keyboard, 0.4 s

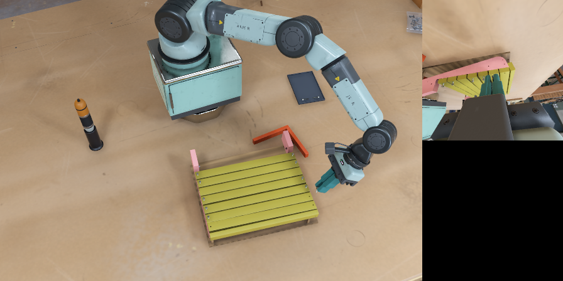R 259 1121 708, -55 83 -12, 22 0 -98, 6. Camera 1219, -4 78 62, 100 5 0

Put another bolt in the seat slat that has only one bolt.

> a10 f3 s3 x1
